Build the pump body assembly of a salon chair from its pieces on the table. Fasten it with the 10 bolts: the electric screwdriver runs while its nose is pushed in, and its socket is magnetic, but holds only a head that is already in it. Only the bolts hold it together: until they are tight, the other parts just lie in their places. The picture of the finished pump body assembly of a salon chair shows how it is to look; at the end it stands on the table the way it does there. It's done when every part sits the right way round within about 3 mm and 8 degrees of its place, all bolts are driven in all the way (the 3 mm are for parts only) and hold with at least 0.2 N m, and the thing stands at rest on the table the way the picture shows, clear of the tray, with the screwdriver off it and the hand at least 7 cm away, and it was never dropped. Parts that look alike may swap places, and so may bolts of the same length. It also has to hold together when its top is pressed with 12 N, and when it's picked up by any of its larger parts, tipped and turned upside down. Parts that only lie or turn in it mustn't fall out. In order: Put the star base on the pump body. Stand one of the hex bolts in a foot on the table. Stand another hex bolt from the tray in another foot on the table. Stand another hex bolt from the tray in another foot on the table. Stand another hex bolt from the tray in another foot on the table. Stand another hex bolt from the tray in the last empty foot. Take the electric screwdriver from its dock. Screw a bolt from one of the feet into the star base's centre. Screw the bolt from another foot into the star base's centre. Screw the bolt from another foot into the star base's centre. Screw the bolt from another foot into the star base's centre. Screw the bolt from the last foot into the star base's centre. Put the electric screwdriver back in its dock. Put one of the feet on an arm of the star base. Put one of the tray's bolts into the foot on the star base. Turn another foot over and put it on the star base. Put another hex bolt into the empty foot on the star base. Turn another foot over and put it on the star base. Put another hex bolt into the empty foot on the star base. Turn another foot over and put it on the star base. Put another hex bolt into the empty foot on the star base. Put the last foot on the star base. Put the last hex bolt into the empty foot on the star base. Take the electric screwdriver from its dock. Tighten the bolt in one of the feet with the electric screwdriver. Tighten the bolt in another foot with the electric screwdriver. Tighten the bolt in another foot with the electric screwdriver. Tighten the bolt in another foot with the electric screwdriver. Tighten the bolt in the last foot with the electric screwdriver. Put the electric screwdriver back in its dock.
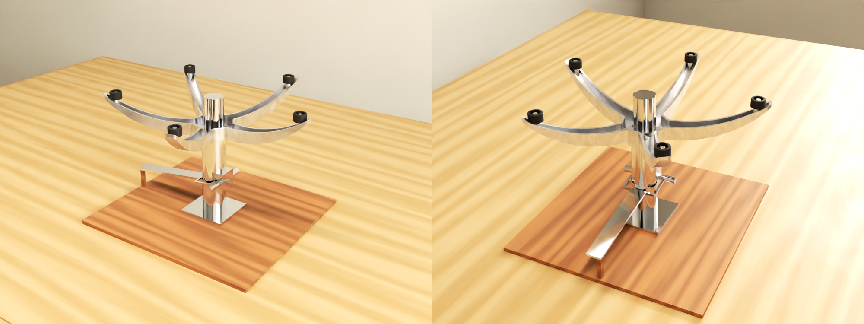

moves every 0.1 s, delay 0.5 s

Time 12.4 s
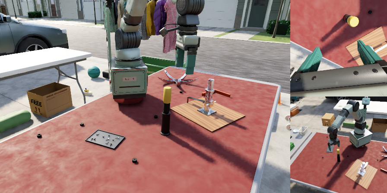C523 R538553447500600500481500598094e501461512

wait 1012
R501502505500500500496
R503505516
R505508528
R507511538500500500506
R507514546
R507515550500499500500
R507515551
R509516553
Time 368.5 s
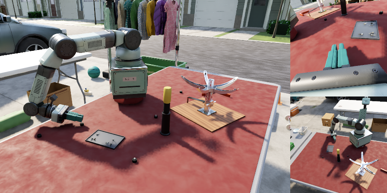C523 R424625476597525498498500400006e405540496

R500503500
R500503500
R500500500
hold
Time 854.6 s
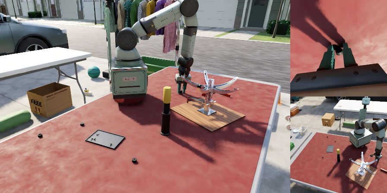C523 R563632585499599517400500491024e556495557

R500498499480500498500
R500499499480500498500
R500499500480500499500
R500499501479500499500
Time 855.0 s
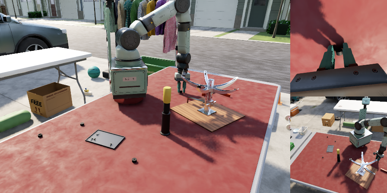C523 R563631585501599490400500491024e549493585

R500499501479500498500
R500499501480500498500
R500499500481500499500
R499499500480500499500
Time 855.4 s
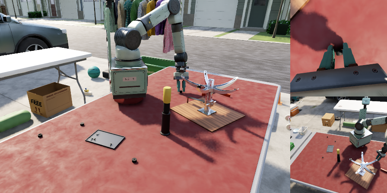C523 R563631584504593463400500491024e539497607

R499500501480500498500
R499500501480500498500
R500499501482500499500
R500499501484500499500
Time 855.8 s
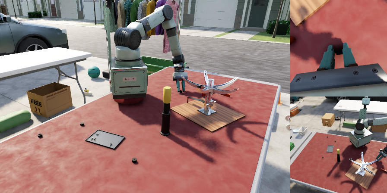C523 R563630585506578438400500491024e530507622

R500500501487500499500
R500500500491499499500
R500500500495499500500
R500500500498500500500
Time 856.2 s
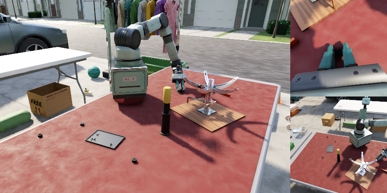C523 R563630585507558419400500491024e524521630

hold
hold
hold
hold
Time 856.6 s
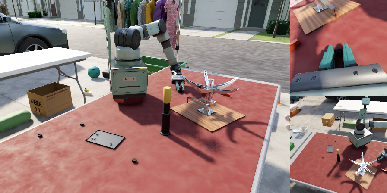C523 R563630585508543410400500491024e522531634

hold
hold
R500500500500500500496
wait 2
R500500500500500500496
hold
R500500500500500500496
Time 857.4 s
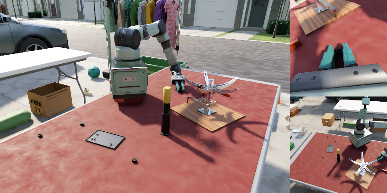C523 R563630585508543410400500491024e522532634

hold
hold
hold
hold
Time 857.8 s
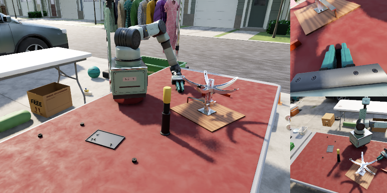C523 R563630585508543410400500491017e522532634

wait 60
R500496500
R500490499
R501482498501500500500
R502475497503500500500
R503467495506501500500
R505461492509501500500
R508456488513501500500e500439479
R510456485516501500500
R511458484518502500500
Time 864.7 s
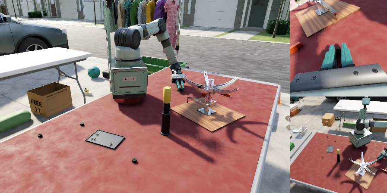C523 R563626585508543410400500491017e521528634

R511461484518502500500
R511465483519502500500
R510470483519501500500
R511474484519501500500
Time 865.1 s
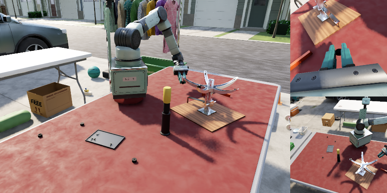C523 R565611582507554416400501492017e521508628

R511476485519502500500
R512478484520502500500
R512480484520502500500
R512482485520501500500
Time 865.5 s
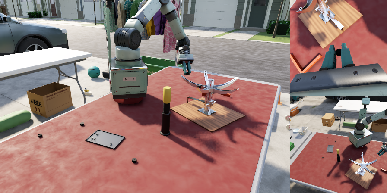C523 R570594575505575434400502495017e522482610

R511484486519501500500
R512486485520502500500
R512488485520502500500
R512490485520501500500
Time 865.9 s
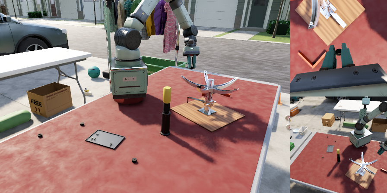C523 R575584568504590456400503498017e522467588

R512491486520501499500
R512492486520501499500
R511494485519502500500
R511497485519502501500
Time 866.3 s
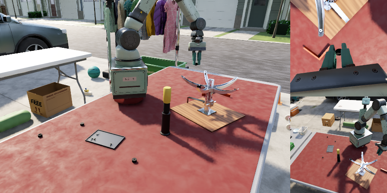C523 R580577562503599483400503501017e521460569

R511500486518501500500
R510504488516501499500e512513474
R507509491512501499500
R504512495507500500500
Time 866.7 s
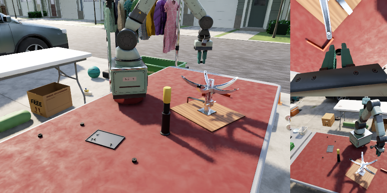C523 R584573556503599511400503503017e522460553

R502513496503500500500
R501511498501500500500
R500508499
hold
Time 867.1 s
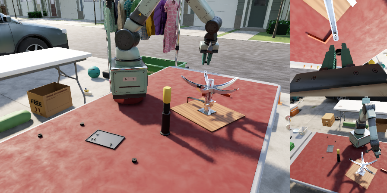C523 R589573550503593536400501506017e527464540

hold
hold
hold
hold
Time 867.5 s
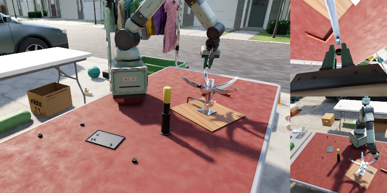C523 R590578549503591542400501506017e531468535

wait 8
R500501500
R500502500
R499503499
R500504499
R500505500
R500505500
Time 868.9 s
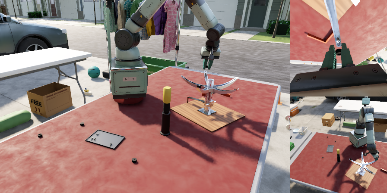C523 R590579549503591542400501506017e531468535

R500505500
R500505500
R500505500
R500505499
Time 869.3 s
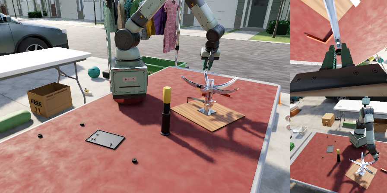C523 R590580548503591542400501506017e532469535

R500505499
R500505500
R500505500
R500504500
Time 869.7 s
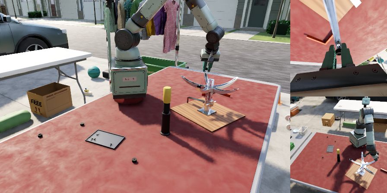C523 R590582549503591542400500506017e533470534

R500503500
R500502500
hold
hold
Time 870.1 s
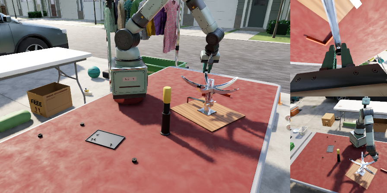C523 R590584548503591542400501506017e534471534

hold
hold
hold
hold
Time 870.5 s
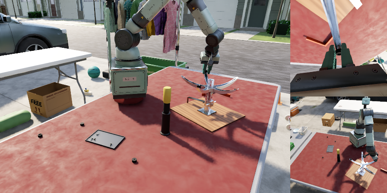C523 R590585548503591542400501506017e534472533

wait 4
R500501500
R500502500
R500503500
hold
R500502499
R500502499
R500500500
hold
hold
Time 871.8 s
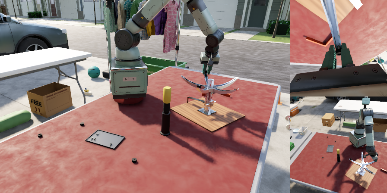C523 R590586548503591542400501506017e535472533

hold
hold
hold
hold
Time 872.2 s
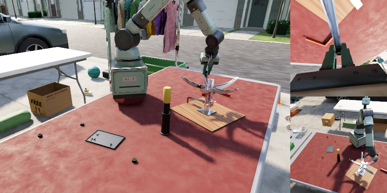C523 R590586548503591542400500506017e535472533

hold
R500500500500500500515
R500500499500500500508
hold
R500500500
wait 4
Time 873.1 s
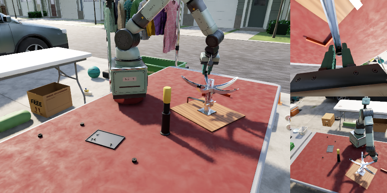C523 R590586548503591542400501506025e535472533

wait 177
R500496500
R499491500
R496487498
R491486495499501501508
R483486489497502501500
R475487484496503501500
R467487477495504502500
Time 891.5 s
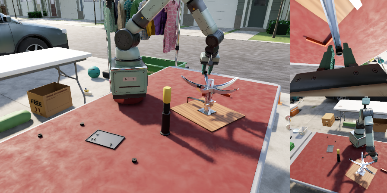C523 R590586548503591542400500506025e534472533

R460486473494504503500
R455486471493504503500
R453487471493505503500
R453488471493505503500
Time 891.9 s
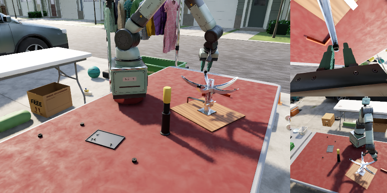C523 R586580546503592540400500507032e530467534

R453489471493505504500
R453490470493505504500
R454491470493504503500
R452491468492504503500
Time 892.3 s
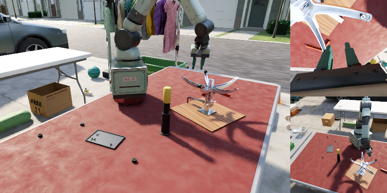C523 R571575535503595532401498513033e517459536

R452493468492505504500
R453495468493505504500
R453497468493505503500
R452498467492505503500
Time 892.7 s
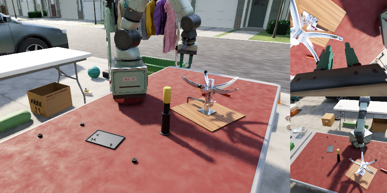C523 R552570523501597523402496521033e504453539

R452500468492505504500
R452503468492505504500
R453507469492505503500
R455511471493505503500
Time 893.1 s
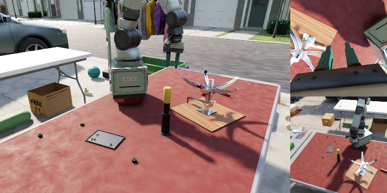C523 R532567510498599512404495528033e493450541

R453515471493505504500
R454519471493505504500
R456522471493504503500
R457523472493504503500
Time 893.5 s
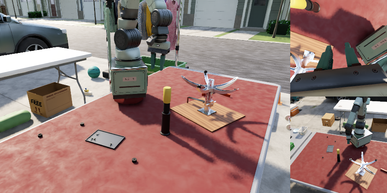C523 R512567496495600502407495536033e486448542

R457525472493504503500
R459527472493504503500
R461529472493504503500
R462532473493504503500
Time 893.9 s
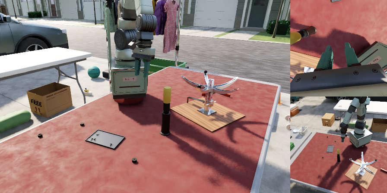C523 R494573484491599493410495543033e487450536

R464534475493504502500
R465537476494504502500
R465539476494504502500
R467539477495503502500
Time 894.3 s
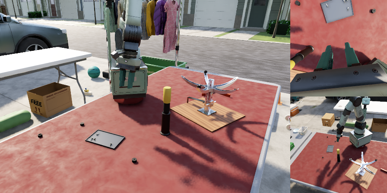C523 R476583472487598485413496548033e489454522

R469541479495503502500
R474540483495503502500e484539463
R480539488496502501500
R487533492498502501500
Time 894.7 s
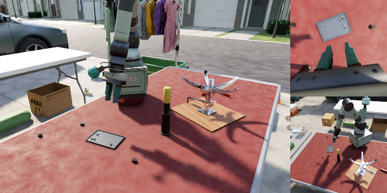C523 R461597462483596477416498554033e485465502

R494526495499501501500
R497519497
R499512499499500500500
R500506500
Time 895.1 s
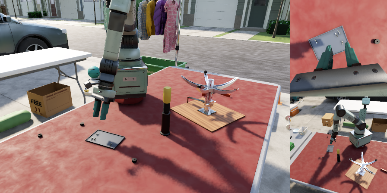C523 R449613453479594472418499558033e479480485

hold
hold
hold
hold
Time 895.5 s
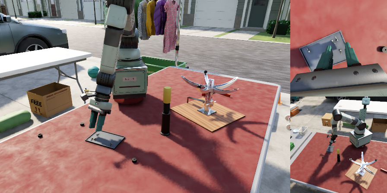C523 R445624451478593470419500559033e477491476

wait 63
R500500500500500500496
hold
R499502500
R499503500500500500496
R499504500
R500505500500500500496
R499506501
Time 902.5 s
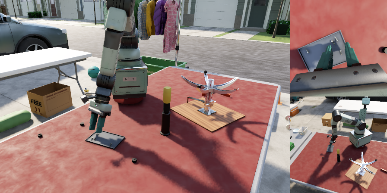C523 R445626451478593469419500559033e476492476

R499505501500500500496
R499504500
R500504500500500500496
R500505500
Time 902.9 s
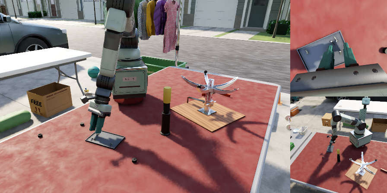C523 R444627451478593469419500559027e476493475

R500505500500500500496
R500504500
R500504500
R500504500
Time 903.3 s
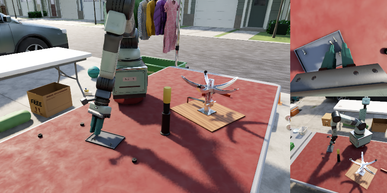C523 R444629451478593469419500559019e476495474

hold
R500500500
R500500500500500500503
hold
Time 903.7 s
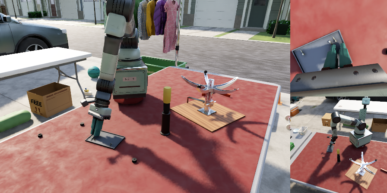C523 R444631451478593470419500559011e476497473

hold
R500500500500500500496
hold
hold
hold
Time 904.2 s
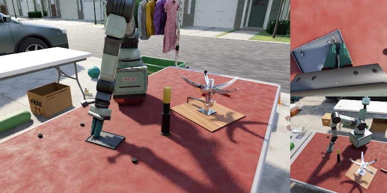C523 R444632451478593469419500559012e476498473

hold
hold
hold
R500500501
